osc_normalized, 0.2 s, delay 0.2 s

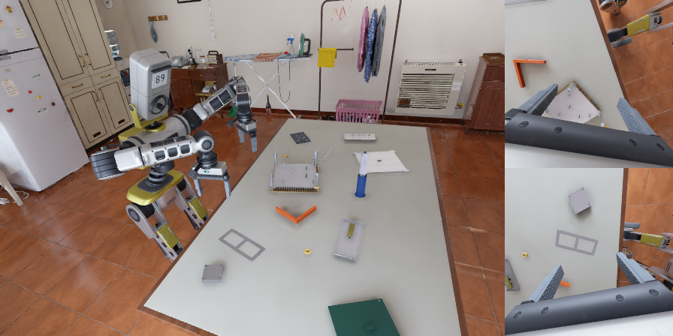R 450 -143 267, 0 0 -100, -96 -29 0, 98. L 368 229 271, 0 0 -100, -86 50 1, 110. Base. Camera 1049 -774 873, -48 71 -52, 86 51 -9

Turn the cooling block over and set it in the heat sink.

[0.062, -0.155, -0.219, 0.002, 0.004, -0.429, -0.73, 0.000, 0.000, 0.000, 0.000, 0.000, 0.000, -1.00, 0.000, 0.000, 0.000]
